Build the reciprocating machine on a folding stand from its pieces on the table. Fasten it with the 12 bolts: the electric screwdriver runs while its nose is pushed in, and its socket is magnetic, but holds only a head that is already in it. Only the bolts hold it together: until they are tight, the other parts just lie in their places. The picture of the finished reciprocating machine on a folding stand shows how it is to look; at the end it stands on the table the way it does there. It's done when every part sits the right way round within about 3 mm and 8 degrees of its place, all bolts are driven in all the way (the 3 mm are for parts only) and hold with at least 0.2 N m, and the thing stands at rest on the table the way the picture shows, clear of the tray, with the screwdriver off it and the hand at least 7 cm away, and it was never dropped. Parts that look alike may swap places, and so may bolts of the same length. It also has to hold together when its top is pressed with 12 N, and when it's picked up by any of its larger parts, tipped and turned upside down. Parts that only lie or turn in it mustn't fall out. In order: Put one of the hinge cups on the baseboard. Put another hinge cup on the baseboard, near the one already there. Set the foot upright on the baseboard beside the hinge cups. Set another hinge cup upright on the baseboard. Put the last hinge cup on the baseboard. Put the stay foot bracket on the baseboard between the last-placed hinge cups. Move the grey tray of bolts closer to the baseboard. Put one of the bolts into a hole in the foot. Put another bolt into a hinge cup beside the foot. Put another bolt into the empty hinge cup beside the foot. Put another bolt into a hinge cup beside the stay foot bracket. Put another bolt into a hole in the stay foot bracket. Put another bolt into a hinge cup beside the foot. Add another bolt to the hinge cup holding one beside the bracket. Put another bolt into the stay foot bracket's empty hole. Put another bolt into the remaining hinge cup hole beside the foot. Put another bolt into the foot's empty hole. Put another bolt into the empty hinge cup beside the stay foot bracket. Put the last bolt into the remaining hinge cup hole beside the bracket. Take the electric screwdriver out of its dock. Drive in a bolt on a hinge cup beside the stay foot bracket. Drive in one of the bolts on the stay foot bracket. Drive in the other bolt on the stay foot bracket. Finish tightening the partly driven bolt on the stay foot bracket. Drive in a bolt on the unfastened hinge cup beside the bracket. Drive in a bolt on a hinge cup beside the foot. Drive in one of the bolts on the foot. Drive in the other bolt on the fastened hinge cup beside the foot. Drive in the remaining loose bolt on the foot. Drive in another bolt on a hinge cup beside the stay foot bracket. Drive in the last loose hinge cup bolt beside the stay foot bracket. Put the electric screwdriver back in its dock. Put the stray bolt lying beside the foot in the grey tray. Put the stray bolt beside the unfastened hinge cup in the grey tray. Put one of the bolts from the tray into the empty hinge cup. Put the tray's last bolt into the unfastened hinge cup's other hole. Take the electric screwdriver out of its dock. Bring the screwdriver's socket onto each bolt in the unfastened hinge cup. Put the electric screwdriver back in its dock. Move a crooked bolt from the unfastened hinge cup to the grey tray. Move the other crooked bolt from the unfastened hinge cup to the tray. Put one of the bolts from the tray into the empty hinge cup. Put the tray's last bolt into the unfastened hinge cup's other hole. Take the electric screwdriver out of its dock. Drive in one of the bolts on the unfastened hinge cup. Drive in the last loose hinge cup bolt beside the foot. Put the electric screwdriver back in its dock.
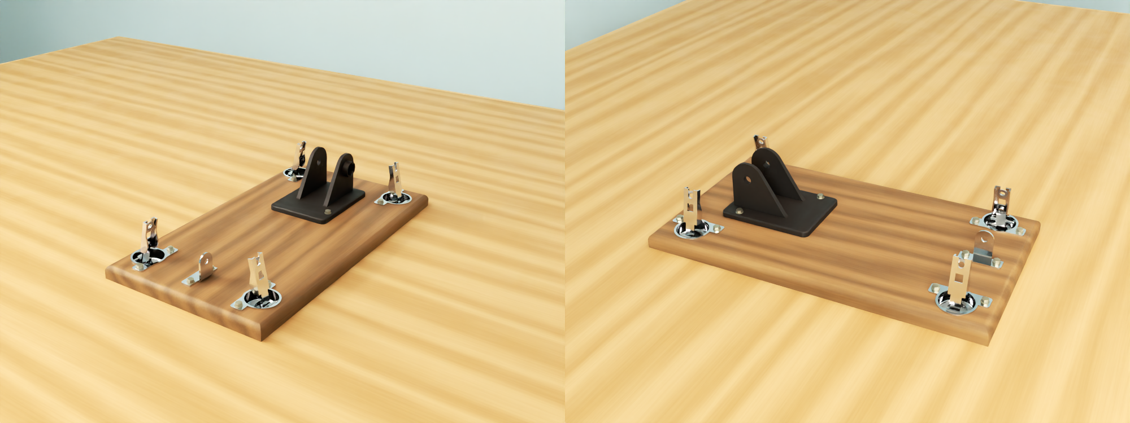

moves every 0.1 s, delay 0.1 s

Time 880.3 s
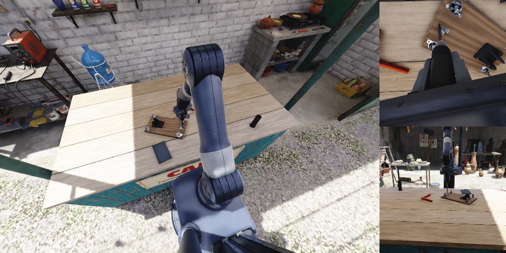C555 R485671390489598516418500442032e508546332

R499499499
R500498500
hold
R502498500
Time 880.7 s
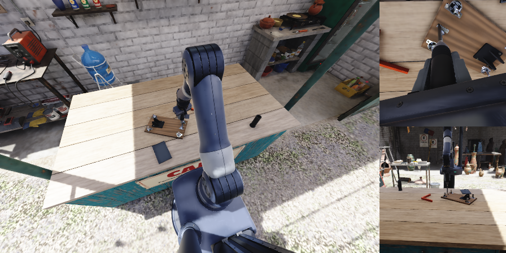C555 R485671390489598516418500442032e508546332

R502499500
hold
R501499499
R500498498
R500499498
